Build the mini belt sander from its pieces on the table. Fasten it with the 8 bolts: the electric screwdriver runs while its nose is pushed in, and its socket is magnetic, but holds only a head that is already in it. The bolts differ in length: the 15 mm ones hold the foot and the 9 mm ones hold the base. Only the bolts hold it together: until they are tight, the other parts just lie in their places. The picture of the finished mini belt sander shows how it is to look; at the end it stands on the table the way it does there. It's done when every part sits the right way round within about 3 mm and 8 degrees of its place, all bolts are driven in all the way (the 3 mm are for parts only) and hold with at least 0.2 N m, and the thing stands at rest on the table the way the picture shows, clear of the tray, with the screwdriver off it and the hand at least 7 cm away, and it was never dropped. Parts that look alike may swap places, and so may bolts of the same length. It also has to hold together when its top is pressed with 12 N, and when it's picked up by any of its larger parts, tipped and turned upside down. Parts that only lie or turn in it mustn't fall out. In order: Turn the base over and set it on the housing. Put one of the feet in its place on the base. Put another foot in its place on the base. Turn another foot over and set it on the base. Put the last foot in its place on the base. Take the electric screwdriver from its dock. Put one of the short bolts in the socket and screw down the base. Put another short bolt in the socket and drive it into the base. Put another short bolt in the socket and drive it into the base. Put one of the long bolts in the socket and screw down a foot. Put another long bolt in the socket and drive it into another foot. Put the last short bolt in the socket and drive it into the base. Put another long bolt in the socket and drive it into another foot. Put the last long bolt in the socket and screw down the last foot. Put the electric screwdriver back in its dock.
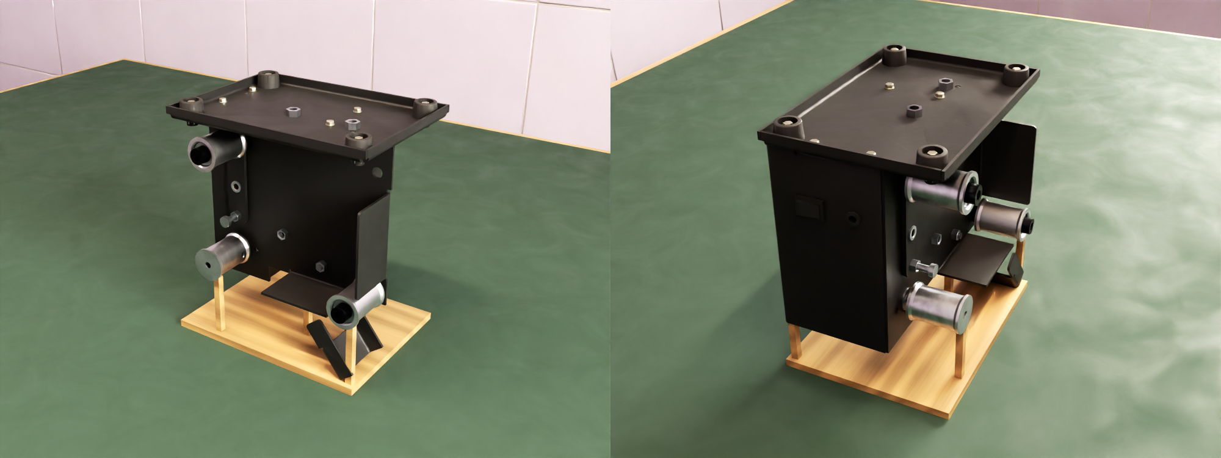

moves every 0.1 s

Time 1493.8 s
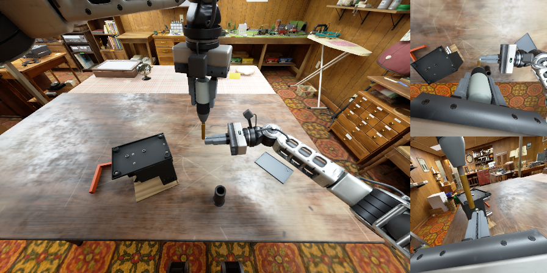C546 R499588329401512500500500600002e595580270 L498550327500600500597500475037e432503299 E500546

L503499504
L503499504
L502499504
R500499500 L501500502
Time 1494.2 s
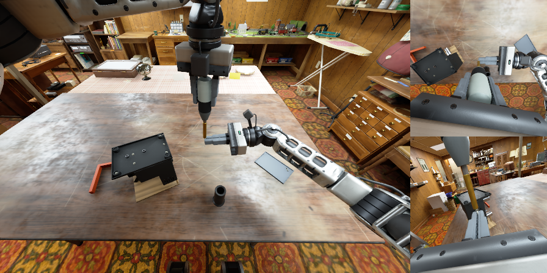C546 R499588329401512500500500600002e595580270 L499550329500600500597500475037e434503300 E500546

L500501500
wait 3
L500500500
hold
hold
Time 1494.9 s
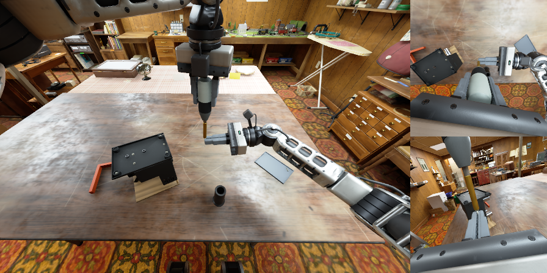C546 R499588329401513500500500600002e595580270 L499551329500600500597500475037e434504300 E500546

L501500501
L500500501
L499500500
L498500499
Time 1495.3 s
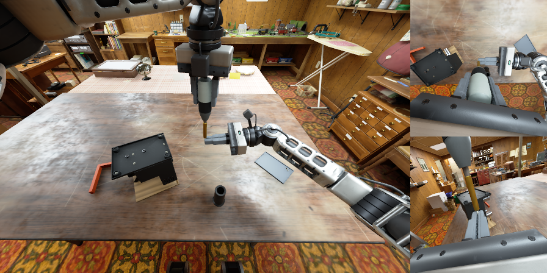C546 R499588329401513500500500600002e595580270 L499551329500600500597500475037e434504300 E500546

L499500498
hold
L501500499
L502500499
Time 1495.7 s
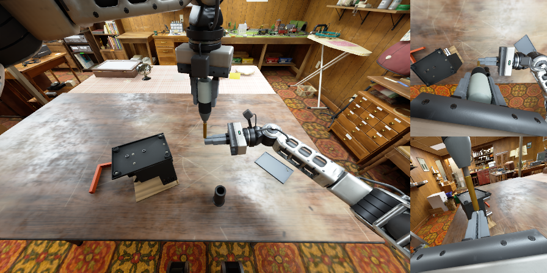C546 R499588329401513499499500600002e595580270 L500551329500600500597500475037e434504300 E500546

L502500500
L501500501
L499500501
hold
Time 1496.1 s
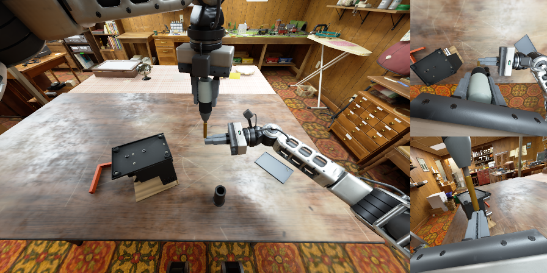C546 R499588329401513500500500600002e595580270 L500551329500600500597500475037e435504300 E500546

L499500499
L500500499500504500500
L500500499500510500500
L500500500500516500500
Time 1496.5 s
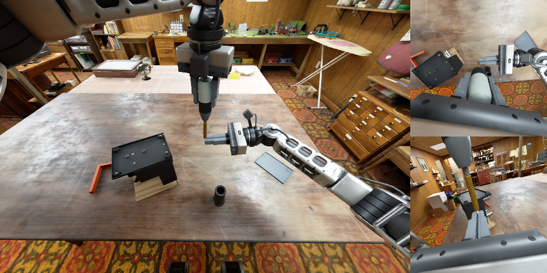C546 R499588329401513500500500600002e595580270 L500551329500600500595500468037e434504300 E500546

L499501500500521500500
L499501500500525500500
L499500500500527500500
L500500500500528501500
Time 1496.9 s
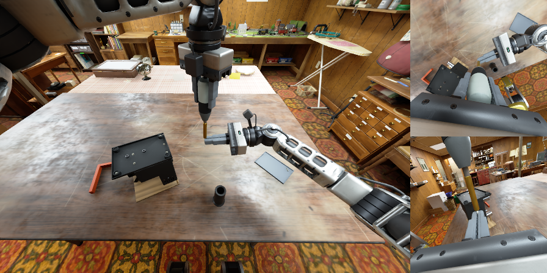C546 R499588329401513500500500600002e595580270 L499551329500600500574500433037e434506301 E500546

L500500500500528501500
L499500500500527500500
L499500500500527500500
L499500500500528500500
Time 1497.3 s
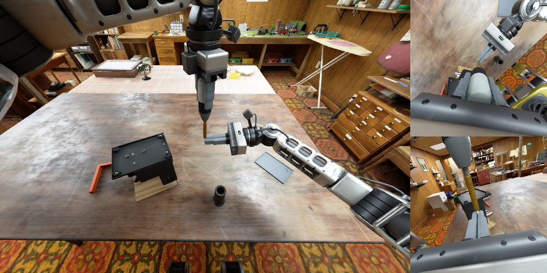C546 R499588329401513500500500600002e595580270 L499551329500600500540500409037e434507301 E500546

L500501500500528501500
L500501500500528501500
L500501500500527501500
L500500500500527500500e500500500
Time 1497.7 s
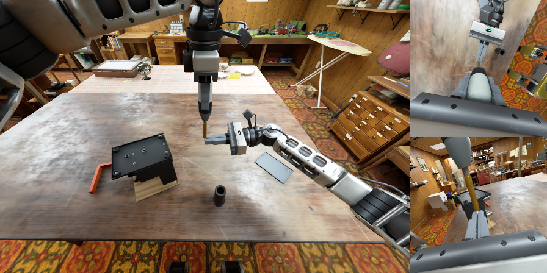C546 R499588329401513500500500600002e595580270 L499551329500600500505500400037e434509302 E500546

L500500500500526500500
L500500500500524500500
L500501500500521500500
L500500500500516500500
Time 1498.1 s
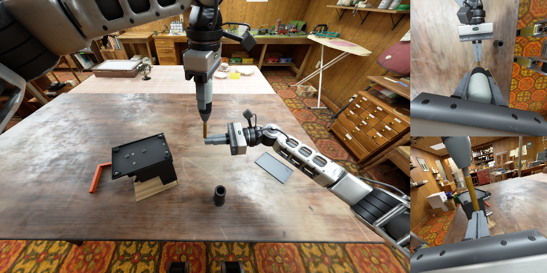C546 R499588329401513500500500600002e595580270 L499551329500600500469500405037e434510302 E500546

L500500500500512500500
L500500500500507500500
L500501500500503501500
hold
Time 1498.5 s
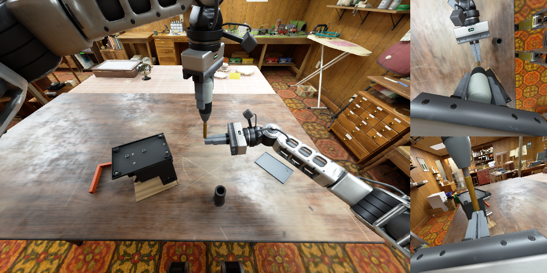C546 R499588329401513500500500600002e595580270 L499551329499600500458500409037e434510302 E500546

hold
L499500500
hold
hold
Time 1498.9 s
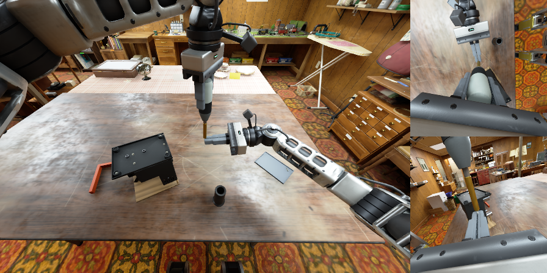C546 R499588329401513500500500600002e595580270 L499551329500600500458500409037e434510302 E500546

hold
hold
L500500500500500500500
hold
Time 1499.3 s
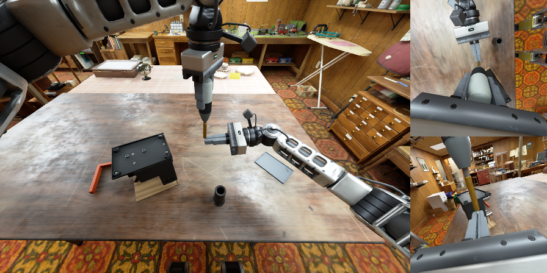C546 R499588329401513500500500600002e595580270 L499551329500600500458500409037e434510302 E500546

hold
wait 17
L500500500500498500500
L500499500500491500500
L500499499500483500500
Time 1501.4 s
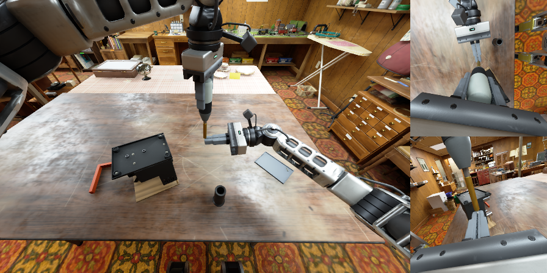C546 R499588329401513500500500600002e595580270 L499551329500600500463500407037e434510302 E500546

L500499499500476500500
L500499499500471500500
L500499499500470500500
L500499499500472500500
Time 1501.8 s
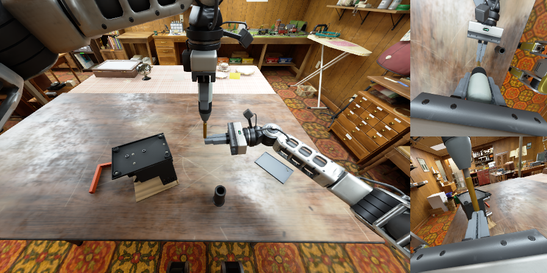C546 R499587329401512499500500600002e595580270 L499551329500600500503500400037e434509302 E500546

L500498499500476500500
L500498500500482500500
L500498500499491500500
L500498500499497500500
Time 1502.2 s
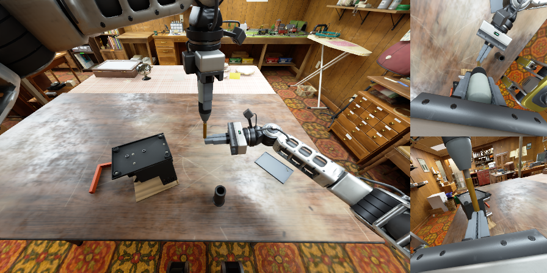C546 R499587329401512499499500600002e595580270 L499551329500600500529500404037e434508301 E500546

hold
hold
hold
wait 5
L500498499500500500500
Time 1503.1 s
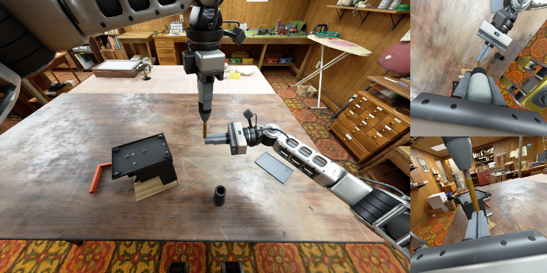C546 R499587329401512499499500600002e595580270 L499551329500600500530500404037e434508301 E500546

hold
hold
L500498500
hold
L500499500500496500500
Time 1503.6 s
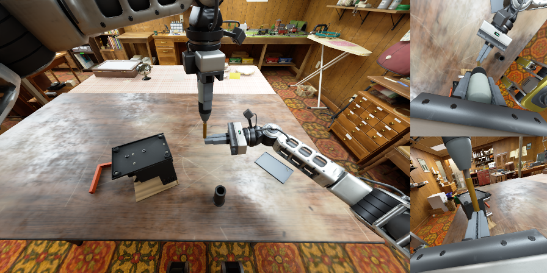C546 R499587329401512499499500600002e595580270 L499551329500600500530500404037e434508301 E500546

L500500499500491500500
L500500499500484500500
L500499499500478500500
L500499499499475500500
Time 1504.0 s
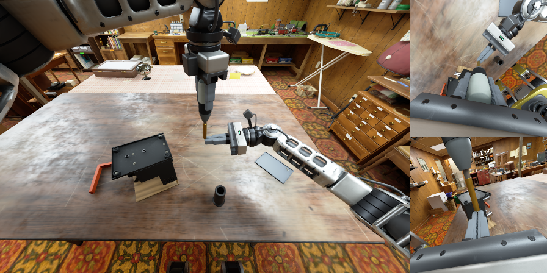C546 R499588329401512499499500600002e595580270 L499551329500600500550500413037e434507301 E500546

L500499499499474500500
L500499499500473500500
L501499499500472500500e501493498
L501499500499472500500
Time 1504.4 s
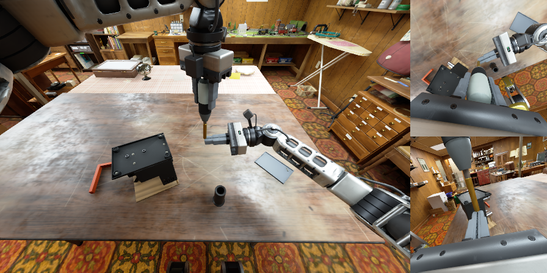C546 R499588329401512499499500600002e595580270 L499552329500600500580501440037e434505300 E500546

L501499500499472500500
L500499499500472500500
L500499499500473500500
L500499500499473500500
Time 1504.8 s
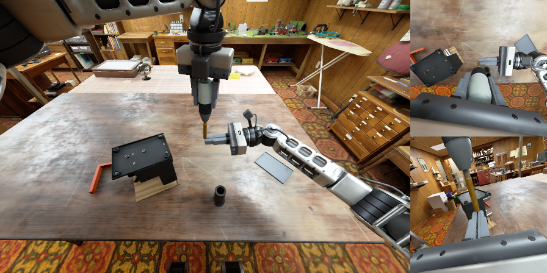C546 R499588329401512499499500600002e595580270 L500552329499600500598501478037e434504300 E500546

L501499500499472500500
L501499499500473500500
L501499499500474500500
L500499500499476500500
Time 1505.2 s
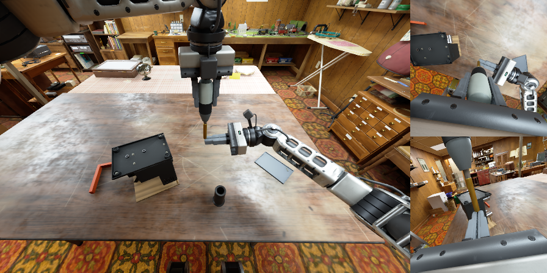C546 R499588329401512499499500600002e595580270 L500552329499600500598501519037e435502299 E500546

L500499500499479500500
L500500500500484500500
L500499499500488500500
L500499500500493500500
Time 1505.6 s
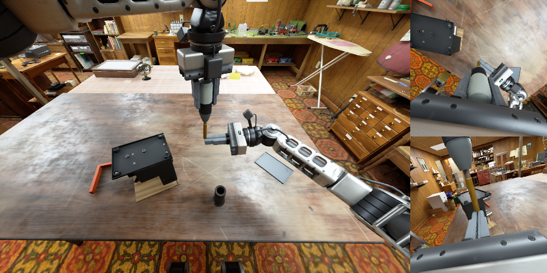C546 R499588329401512499499500600002e595580270 L500552329499600500590501543037e435501299 E500546

hold
hold
hold
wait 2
L500499499500499499500
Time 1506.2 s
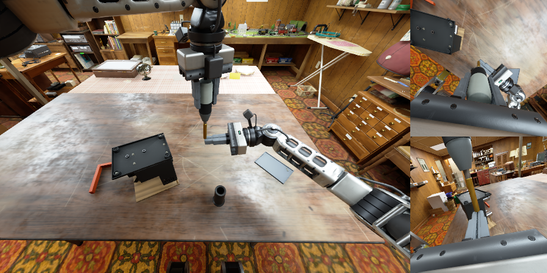C546 R499588329401512500500500600002e595580270 L500552329499600500589501545037e435501299 E500546

hold
hold
L501499500
hold
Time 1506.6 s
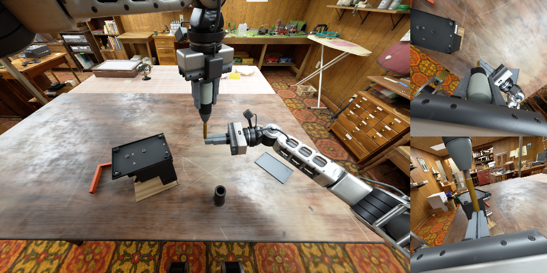C546 R499588329401512500500500600002e595580270 L500552329500600500589500546037e435501299 E500546

R500500500
hold
hold
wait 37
R500501500500500500515
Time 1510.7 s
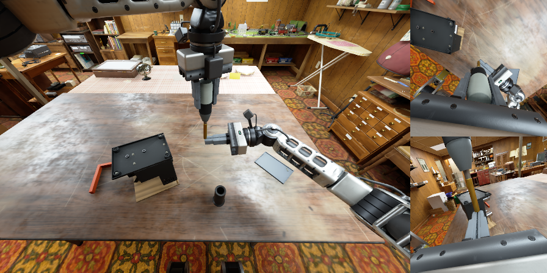C546 R499588329401512499500500600002e595580270 L500552329500600500589500546037e435501299 E500546

R500501500500500500508
hold
hold
R502500500
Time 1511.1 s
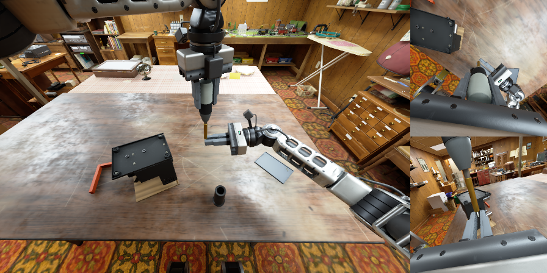C546 R499588329401512499499500600009e595580270 L500552329500600500589500546037e435501299 E500546

R507500500
R516502500501499499500 L498498500
R526505499504498496500 L493495500
R534508499509496492500 L485491499500501501500
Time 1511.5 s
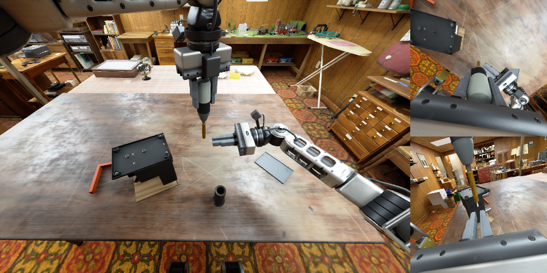C546 R506589329401515499498498600009e598579268 L499551329500600500589500546037e433501299 E500546

R542512498515492486500 L473488498500502502500
R548517499520488482500 L463487498500503502500
R551521499522485479500 L454490497501503502500e463495486
R552523500522483477500 L449493496501502502500
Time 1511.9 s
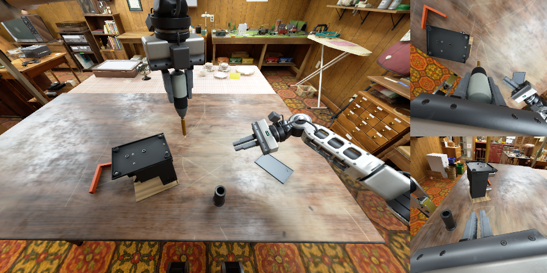C546 R529597329411545490475470592009e606571268 L481546328497600501591502542037e421499295 E500546

R553523501521482476500 L447495494500502501500
R554523501519482476500 L447497494
R555523502518481476500 L448497494500499500500
R555522503517480477500 L448496494
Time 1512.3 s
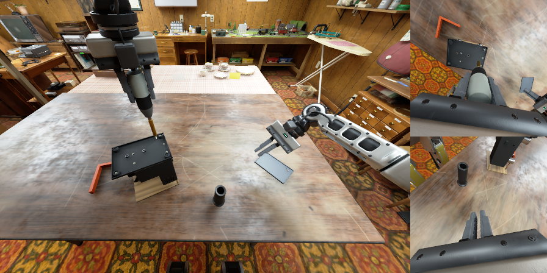C546 R549606329433573486443462573009e611563269 L461545325497600501591502541037e403501286 E500546

R556521504516480477500 L448495493500499499500
R557521504514480477500 L448495492500498498500e466509470
R556520505513480477500 L448495492
R555521507513479478500 L452499491499499499500
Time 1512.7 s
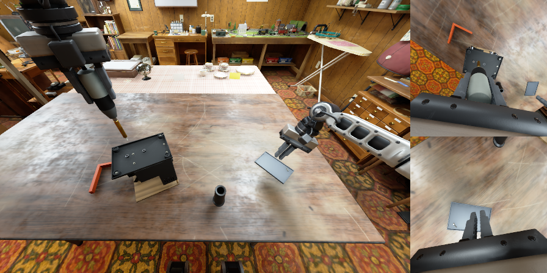C546 R577616332469595490411475539009e614558269 L435544321499600501590500544037e388506273 E500546

R553524507512479478500 L461507491499500499500
R545527507510481480500 L472514493499501500500
R530529506508485484500 L486515496
R517528504505489489500 L496510499
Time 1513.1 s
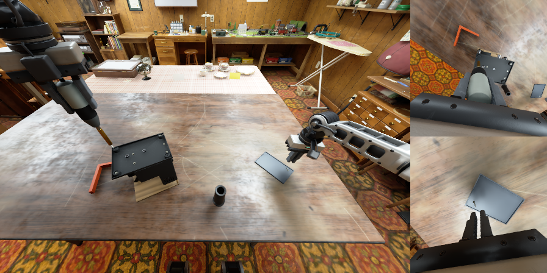C546 R594628335497600499401497512009e615557267 L425549319500600500590500543037e381512265 E500546

R506522501 L500505500
R501514500
R499506500
L500498500
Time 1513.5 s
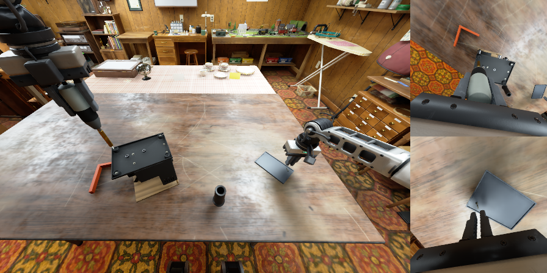C546 R594633335499600500400499510009e614559267 L425550319500600500590500543037e381512265 E500546

hold
R500500500
hold
hold
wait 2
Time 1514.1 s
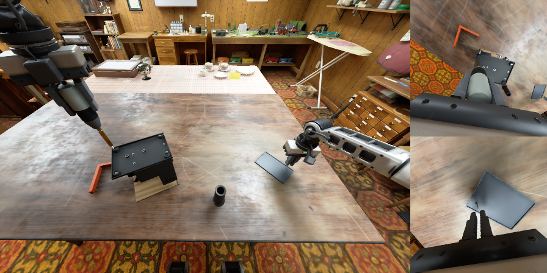C546 R594633335499600500401499510009e614559267 L425550319500600500590500543037e381512265 E500546

hold
hold
hold
hold
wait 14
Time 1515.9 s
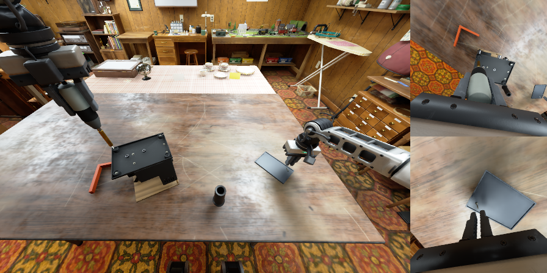C546 R594633335499600500401499510009e614559267 L425550319500600500590500543037e381512265 E500546

hold
hold
hold
hold
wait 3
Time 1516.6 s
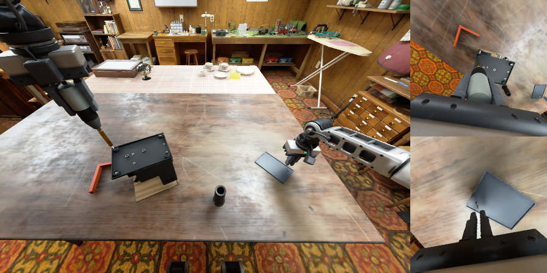C546 R594633335499600500401499510009e614559267 L425550319500600500590500543037e381512265 E500546

hold
hold
hold
hold
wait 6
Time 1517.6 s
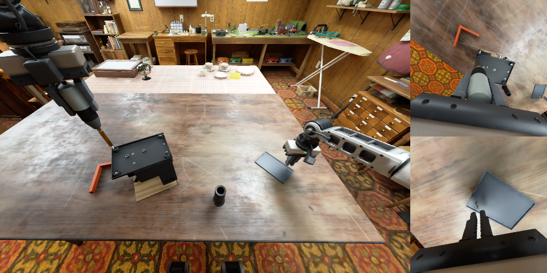C546 R594633335499600500401499510009e614559267 L425550319500600500590500543037e381512265 E500546

hold
hold
hold
hold
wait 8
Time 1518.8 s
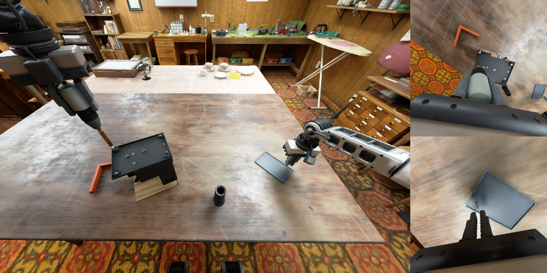C546 R594633335499600500401499510009e614559267 L425550319500600500590500543037e381512265 E500546

hold
hold
hold
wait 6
R500500499501500499500 L500500500
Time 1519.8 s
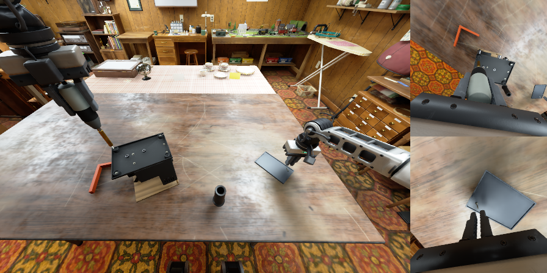C546 R594633335499600500401499510009e614559267 L425550319500600500590500543037e381512265 E500546

R500502499504500499500 L499502503
R501503498508500499500 L497505505
R501505496515500499500 L497507506
R500506495520500498500 L497507505
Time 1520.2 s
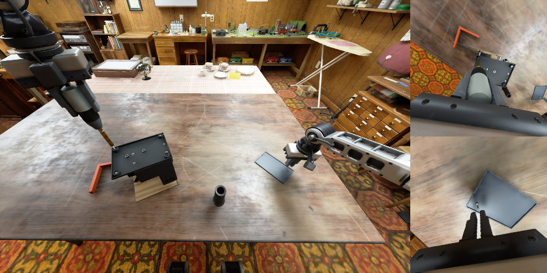C546 R595634334501599513401500510009e618558262 L424553321500600500590500543037e381513266 E500546

R499506495522499498500 L498505502
R499505496520499498500 L499502501
R499504497514500499500 L500501501
R499504498508500500500
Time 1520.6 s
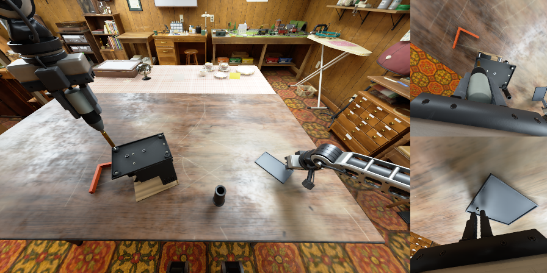C546 R594636332504592540400500510009e622556252 L424554322500600500590500543037e381514266 E500546

R500504499 L500499500
R501504499 L500499498
R500504499 L501499499
R500504500
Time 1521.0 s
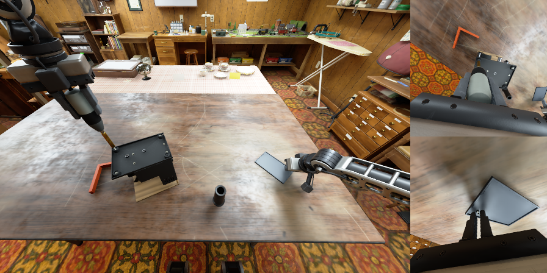C546 R594638332504591542400500509009e622557251 L424555321500600500590500543037e381514266 E500546

R500503500 L500499501
L499499501
L500499500
L501499499
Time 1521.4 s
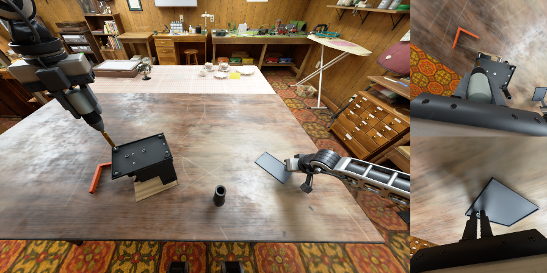C546 R594639332504591542400500509009e622557251 L423555322500600500590500543037e381514266 E500546

L501499500
L500499501
L500500500
L500500499
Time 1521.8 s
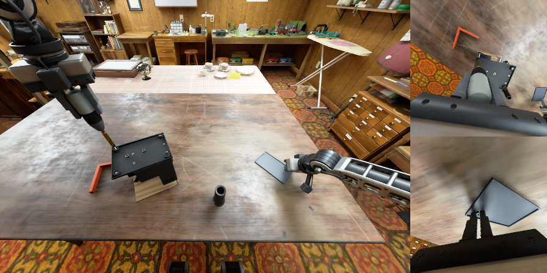C546 R594639332504591542400500509009e622557251 L424555322500600500590500543037e381514266 E500546

hold
L501499500
L500499501
L499499500
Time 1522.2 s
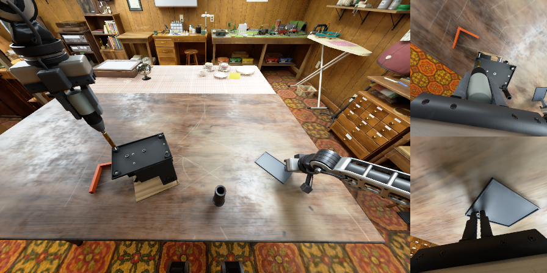C546 R594639332504591542400500509009e622557251 L424555322500600500590500543037e381514266 E500546

L500499499
hold
L501500499
L501501500
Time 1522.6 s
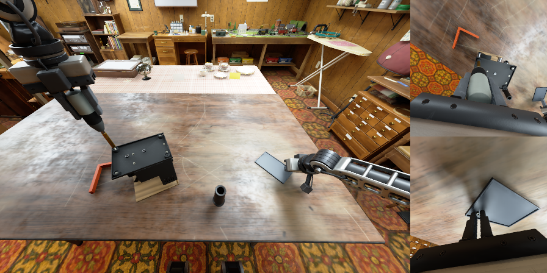C546 R594639332504591542400500509009e622557251 L424555322500600500590500543037e381514266 E500546

hold
hold
L500498500
hold
